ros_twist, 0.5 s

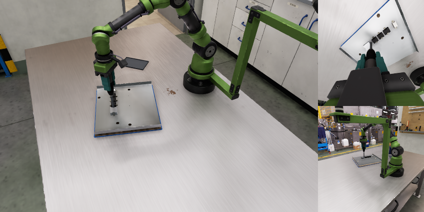R 471 5 154, 0 0 -100, -71 -70 0, 30. Camera 634 802 752, -33 -66 -67, -90 44 0

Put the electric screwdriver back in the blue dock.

twist: {linear: {x: -0.006, y: -0.023, z: 0.091}, angular: {x: 0.00, y: 0.00, z: 0.00}}
gripper: {position: 0.000}
